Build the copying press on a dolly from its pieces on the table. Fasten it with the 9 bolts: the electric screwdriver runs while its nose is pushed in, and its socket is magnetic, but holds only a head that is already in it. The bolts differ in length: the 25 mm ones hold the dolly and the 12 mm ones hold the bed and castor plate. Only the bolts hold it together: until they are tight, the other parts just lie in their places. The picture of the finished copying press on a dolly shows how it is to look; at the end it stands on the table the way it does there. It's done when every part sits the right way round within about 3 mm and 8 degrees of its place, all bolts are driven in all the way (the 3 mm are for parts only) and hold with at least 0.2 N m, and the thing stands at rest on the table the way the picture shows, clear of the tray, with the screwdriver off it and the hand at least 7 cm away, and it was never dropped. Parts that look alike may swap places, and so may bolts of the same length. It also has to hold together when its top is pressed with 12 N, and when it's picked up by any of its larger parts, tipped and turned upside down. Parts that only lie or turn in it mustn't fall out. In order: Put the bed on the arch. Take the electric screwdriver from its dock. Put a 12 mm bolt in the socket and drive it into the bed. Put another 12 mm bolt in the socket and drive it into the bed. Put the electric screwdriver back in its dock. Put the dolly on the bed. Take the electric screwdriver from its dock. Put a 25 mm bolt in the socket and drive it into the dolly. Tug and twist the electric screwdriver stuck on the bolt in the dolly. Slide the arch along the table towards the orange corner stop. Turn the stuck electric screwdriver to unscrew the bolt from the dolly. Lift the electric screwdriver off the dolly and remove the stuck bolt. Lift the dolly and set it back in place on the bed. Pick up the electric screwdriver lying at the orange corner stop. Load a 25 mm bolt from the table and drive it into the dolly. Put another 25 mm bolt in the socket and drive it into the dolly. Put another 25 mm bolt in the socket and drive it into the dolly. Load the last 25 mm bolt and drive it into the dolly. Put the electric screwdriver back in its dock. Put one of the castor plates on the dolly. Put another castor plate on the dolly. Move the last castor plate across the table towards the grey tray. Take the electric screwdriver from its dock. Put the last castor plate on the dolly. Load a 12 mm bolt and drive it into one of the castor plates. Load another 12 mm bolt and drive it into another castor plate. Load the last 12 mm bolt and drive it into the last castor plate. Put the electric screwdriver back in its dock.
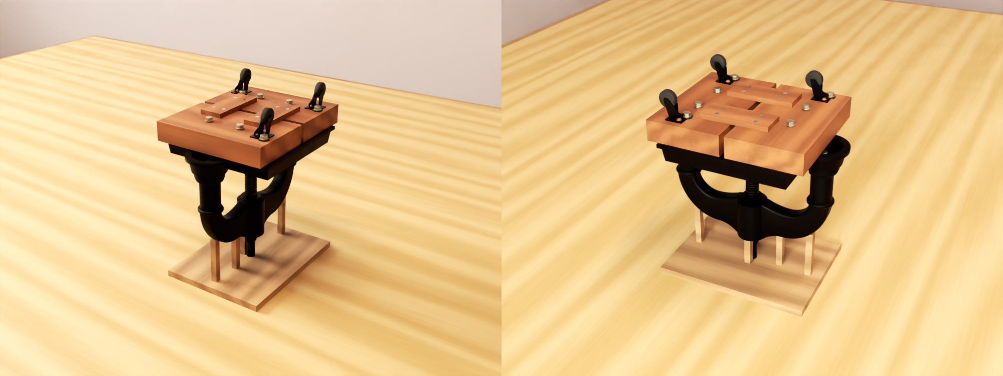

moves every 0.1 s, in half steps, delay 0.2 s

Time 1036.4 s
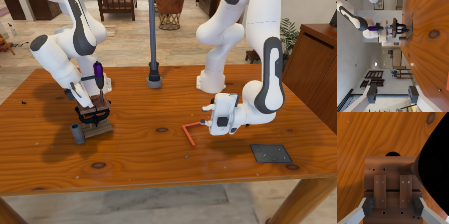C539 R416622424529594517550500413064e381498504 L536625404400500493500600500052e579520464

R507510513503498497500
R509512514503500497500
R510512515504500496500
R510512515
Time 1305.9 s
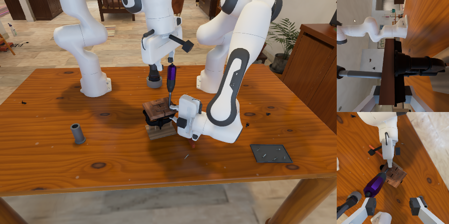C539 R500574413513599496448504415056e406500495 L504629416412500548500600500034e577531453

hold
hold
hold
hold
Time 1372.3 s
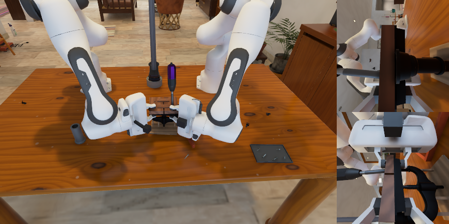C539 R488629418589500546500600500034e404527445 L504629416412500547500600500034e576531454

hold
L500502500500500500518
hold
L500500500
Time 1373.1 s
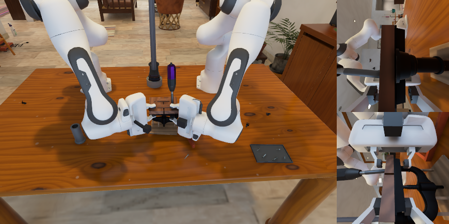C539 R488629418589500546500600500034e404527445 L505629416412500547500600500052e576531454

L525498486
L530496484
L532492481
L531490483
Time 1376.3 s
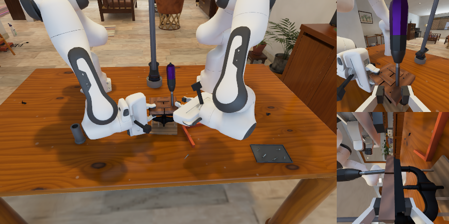C539 R488629418589500546500600500034e404528445 L512612413431509572572502569028e571526457

L489496511493532496500
L489496509493528496500
L493500507496522496500
L496500504497514497500
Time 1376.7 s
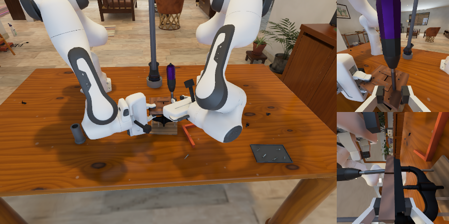C539 R488629418589500546500600500034e404528445 L511611415448514584585503552028e568529455

L497500503
L497500500500502500500
L500500500
hold
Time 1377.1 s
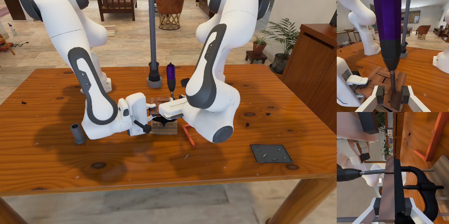C539 R488629418589500546500600500034e404528445 L510611416456516588590502544028e565530454

L500500500
hold
hold
hold
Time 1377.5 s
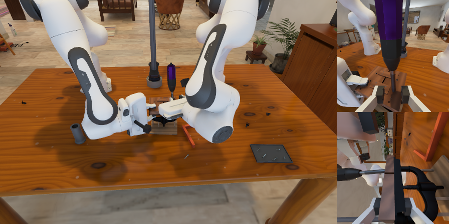C539 R488629418589500546500600500034e404528445 L510611416456516588590502544028e565530454

hold
hold
hold
hold
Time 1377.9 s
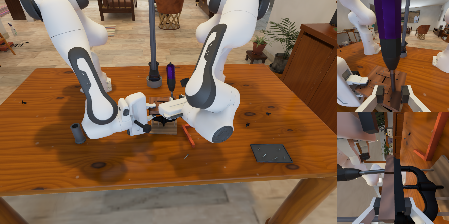C539 R488629418589500546500600500034e404528445 L510611416456516588590502544028e565530454

hold
hold
hold
hold
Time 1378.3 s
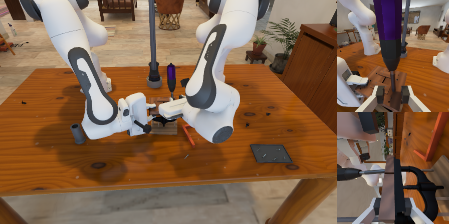C539 R488629418589500546500600500034e404528445 L510611416456516588590502544028e565530454

hold
hold
hold
hold
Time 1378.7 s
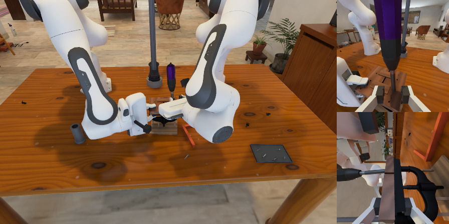C539 R488629418589500546500600500034e404528445 L510611416456516588590502544028e565530454

hold
hold
hold
hold
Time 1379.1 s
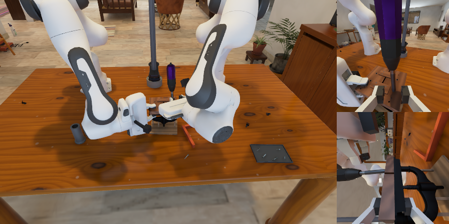C539 R488629418589500546500600500034e404528445 L510611416456516588590502544028e565530454

hold
hold
hold
hold
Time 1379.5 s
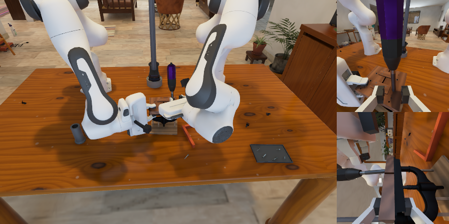C539 R488629418589500546500600500034e404528445 L510611416456516588590502544028e565530454

hold
hold
hold
hold
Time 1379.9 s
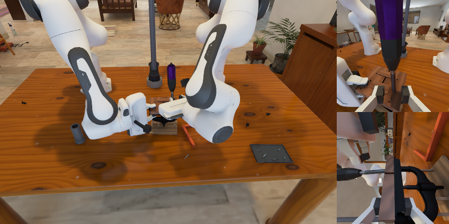C539 R488629418589500546500600500034e404528445 L510611416456516588590502544028e565530454

hold
hold
hold
hold
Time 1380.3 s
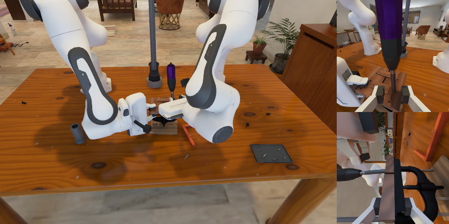C539 R488629418589500546500600500034e404528445 L510611416456516588590502544028e565530454

hold
hold
hold
hold
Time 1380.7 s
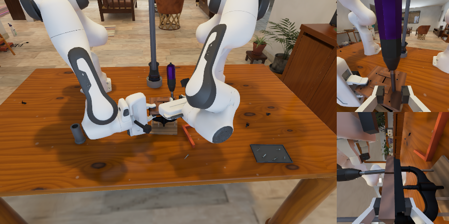C539 R488629418589500546500600500034e404528445 L510611416456516588590502544028e565530454

hold
hold
hold
hold
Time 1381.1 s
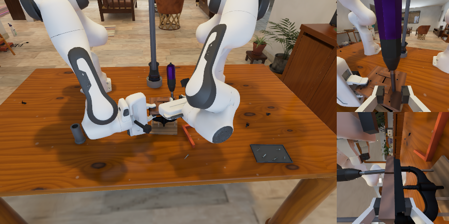C539 R488629418589500546500600500034e404527445 L510611416456516588590502544028e565530454

hold
hold
hold
hold
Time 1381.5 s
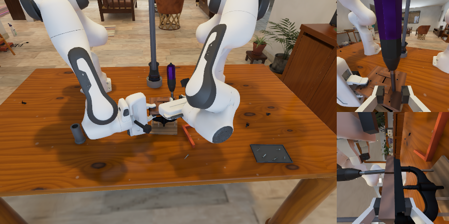C539 R488629418589500546500600500034e404528445 L510611416456516588590502544028e565530454

hold
hold
hold
hold
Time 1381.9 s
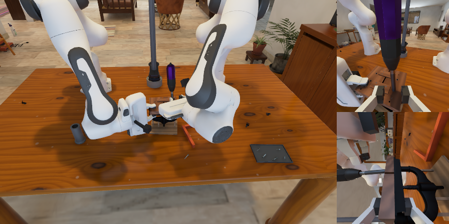C539 R488629418589500546500600500034e404528445 L510611416456516588590502544028e565530454

hold
hold
hold
hold
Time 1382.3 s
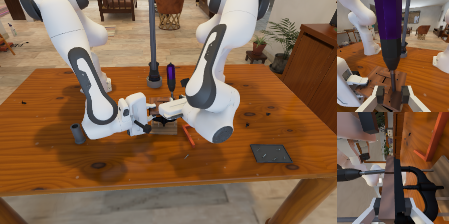C539 R488629418589500546500600500034e404528445 L510611416456516588590502544028e565530454

hold
hold
hold
hold
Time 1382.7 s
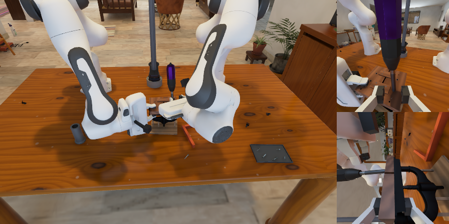C539 R488629418589500546500600500034e404528445 L510611416456516588590502544028e565530454

hold
hold
hold
hold
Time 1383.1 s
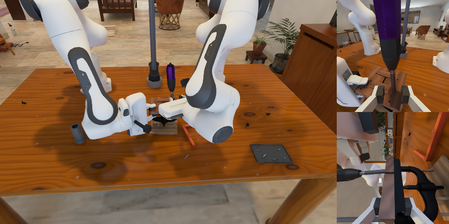C539 R488629418589500546500600500034e404528445 L510611416456516588590502544028e565530454

hold
hold
hold
hold
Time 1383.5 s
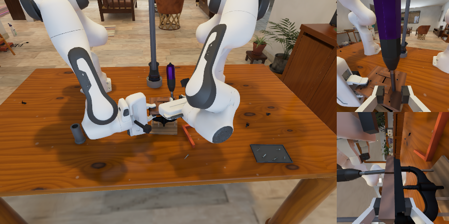C539 R488629418589500546500600500034e404528445 L510611416456516588590502544028e565530454

hold
hold
hold
hold
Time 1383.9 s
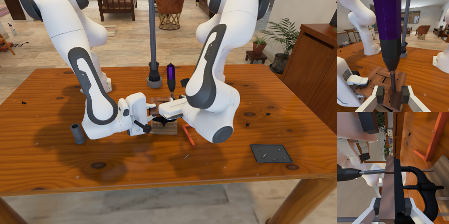C539 R488629418589500546500600500034e404528445 L510611416456516588590502544028e565530454

hold
hold
hold
hold
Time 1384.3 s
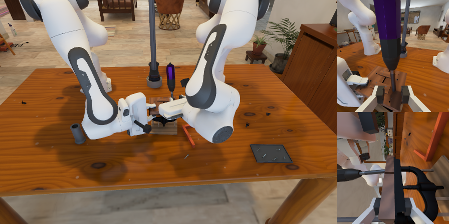C539 R488629418589500546500600500034e404528445 L510611416456516588590502544028e565530454

hold
hold
hold
hold
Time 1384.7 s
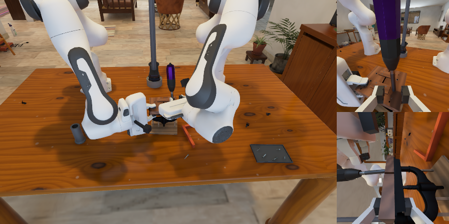C539 R488629418589500546500600500034e404528445 L510611416456516588590502544028e565530454

hold
hold
hold
hold
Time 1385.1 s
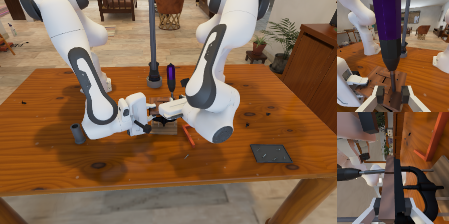C539 R488629418589500546500600500034e404528445 L510611416456516588590502544028e565530454

hold
L499500504
L496500507501500499500
L493502513503500494500
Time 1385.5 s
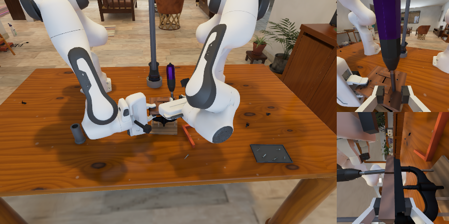C539 R488629418589500546500600500034e404528445 L510611416456516588590502544028e565530454

L492504517504500493500
L489504523503500494500
L487502524
L487502524
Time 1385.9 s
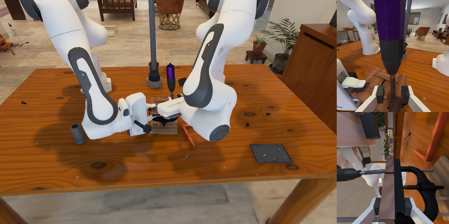C539 R488629418589500546500600500034e404528445 L508612420457516589590497544028e564529456

L490506524
L492504520
L494502511
hold
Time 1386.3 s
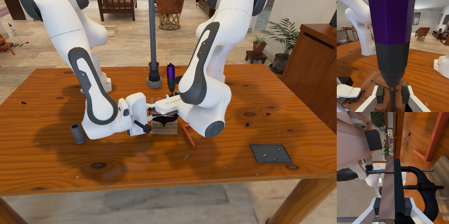C539 R488629418589500546500600500034e404528445 L505612424457516589590497544028e564527457

hold
L500500500
hold
hold
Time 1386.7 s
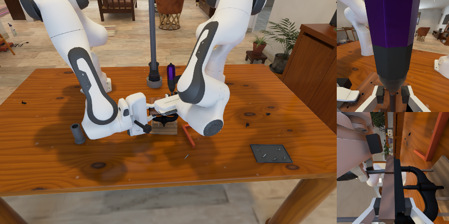C539 R488629418589500546500600500034e404528445 L505613425457516589590497544028e563526458

hold
hold
hold
hold
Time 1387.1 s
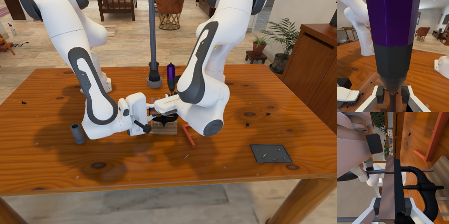C539 R488629418589500546500600500034e404527445 L505613425457516589590497544028e563526458

hold
hold
hold
hold
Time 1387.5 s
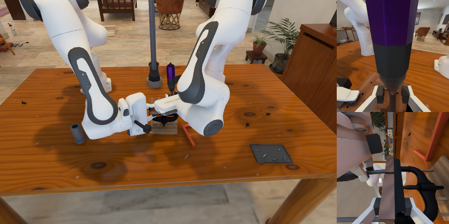C539 R488629418589500546500600500034e404527445 L505613425457516589590497544028e563526458

hold
hold
hold
hold
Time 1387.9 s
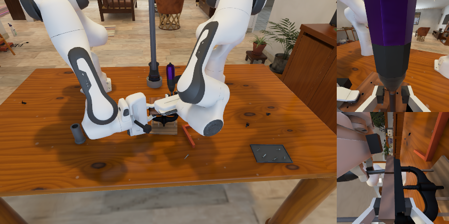C539 R488629418589500546500600500034e404527445 L505613425457516589590497544028e563526458

hold
hold
hold
hold
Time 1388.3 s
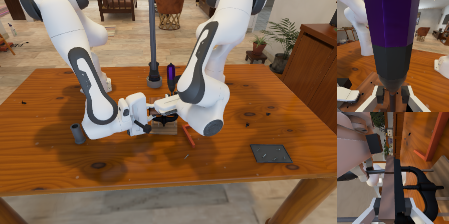C539 R488629418589500546500600500034e404527445 L505613425457516589590497544028e563526458

hold
hold
hold
hold
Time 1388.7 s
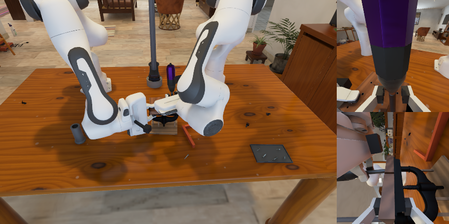C539 R488629418589500546500600500034e404527445 L505613425457516589590497544028e563526458

hold
hold
hold
hold
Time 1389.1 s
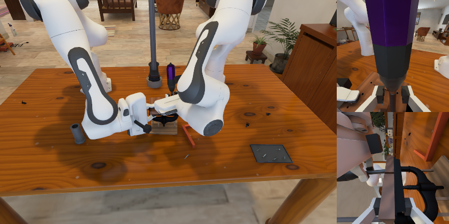C539 R488629418589500546500600500034e404527445 L505613425457516589590497544028e563526458

hold
hold
hold
hold
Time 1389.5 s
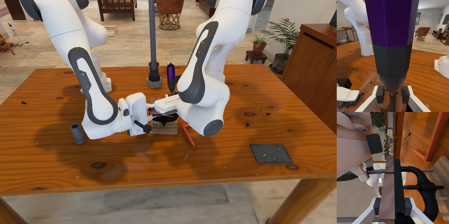C539 R488629418589500546500600500034e404527445 L505613425457516589590497544028e563526458

hold
L500500500500500497472
hold
hold
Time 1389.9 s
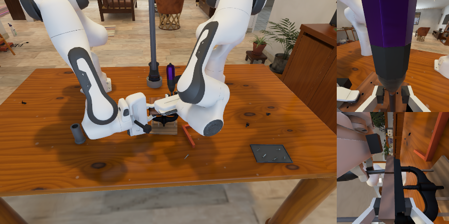C539 R488629418589500546500600500034e404527445 L505613425457516589590497544028e563526458

hold
hold
L500500500
hold
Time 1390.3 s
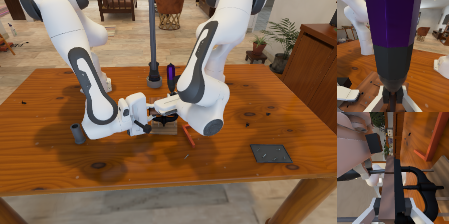C539 R488629418589500546500600500034e404528445 L505613425457517589590496544010e563526458

hold
hold
hold
hold
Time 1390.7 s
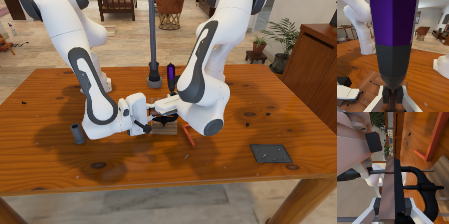C539 R488629418589500546500600500034e404528445 L505613424458518589590496544011e563526458

hold
hold
hold
hold
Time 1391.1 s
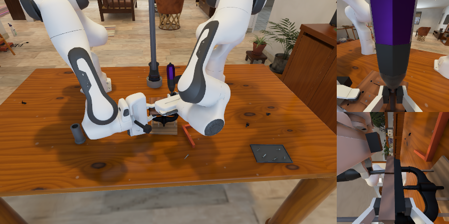C539 R488629418589500546500600500034e404528445 L505613424456517588589496545011e563526458

L496500504501498501500
L497500503501492501500
L496500501501484501500
L497500500501474501500
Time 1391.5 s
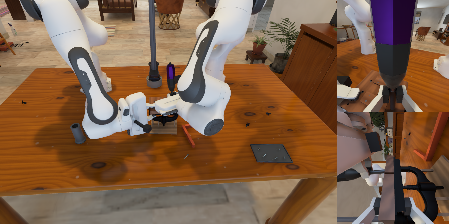C539 R488629418589500546500600500034e404528445 L505613424456517588589496545011e563526458

L497500500500470500500
L494500500500464503500
L494500500501464501500
L494500500500464500500
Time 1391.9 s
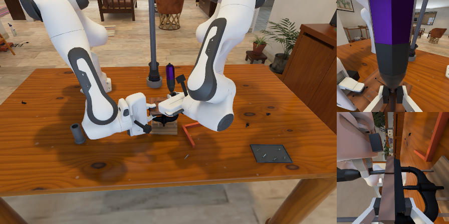C539 R488629418589500546500600500034e404528445 L505613424439517578578496562011e565522462

L494498500500466500500
L496498499500464503500
L496498499501464501500
L499498499500464500500
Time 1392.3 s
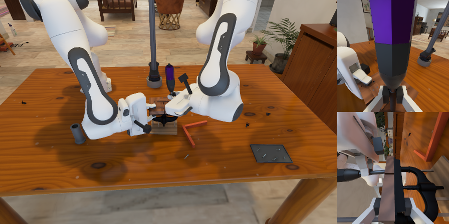C539 R488629418589500545500600500033e404528445 L504613424419516556556496583011e568514470

L499498499500466500500
L499498499501466501500
L497498500501466501500
L499498499500466500500
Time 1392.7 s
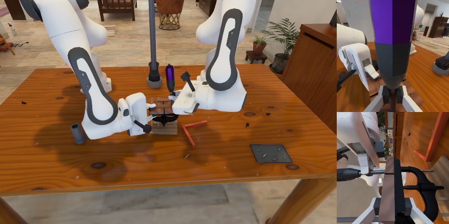C539 R488629418589500546500600500034e404528445 L504613423408517535535496594011e569510476

L497498497501464501500
L497498497501464501500
L496498499500466500500
L497498500500468500500
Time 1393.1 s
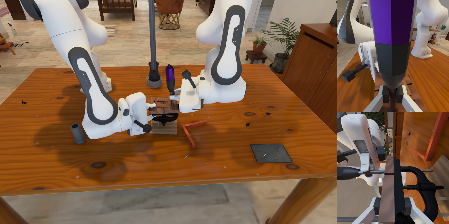C539 R488629418589500546500600500034e404528445 L504613422402516509508496600011e568506483

L499498499500466500500
L497500497501466501500
L497500497501466501500
L499500499501464501500
